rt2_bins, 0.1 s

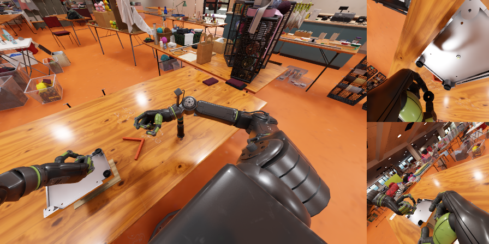R 409 -119 252, -34 90 -26, 94 35 0, 22, tips 17 21 107, 17 72 108, 6 44 74, -10 40 66, -22 39 60. L 475 81 219, 83 -43 -34, 52 42 75, 10, tips 17 -29 107, 18 -64 108, 6 -45 63, -11 -43 56, -22 -42 51. Base. Head -40 46. Camera 83 -53 618, 52 -45 -73, -65 -76 0

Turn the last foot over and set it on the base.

0 128 128 128 128 128 128 198 128 128 128 128 128 128 128 128 128 128 128 128 128 128 128 130 135 127 128 140 136 255 128 128 128 128 128 128 128 128 128 128 128 128 128 128 128 128 128 128 128 128
